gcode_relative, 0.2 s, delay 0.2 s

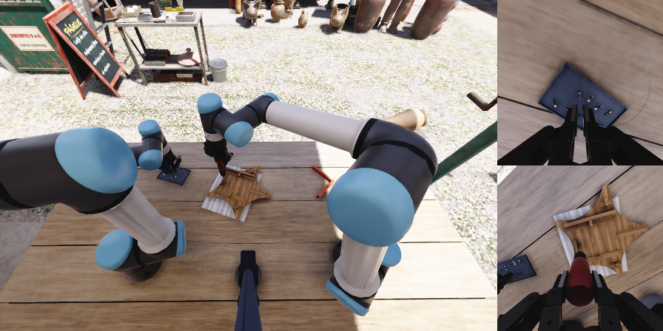R 408 114 213, 0 0 -100, -57 -82 0, 34. L 466 378 60, -1 0 -100, -34 94 0, 8. Camera -87 -1 855, 59 0 -81, -1 -100 0

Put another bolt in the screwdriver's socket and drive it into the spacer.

T1 G91 G1 X0.0 Y0.0 Z0.0 A0.0 B0.0 C0.0 S0.0
T2 G91 G1 X3.0 Y9.5 Z-0.7 A-0.2 B0.0 C-7.4 S9.0
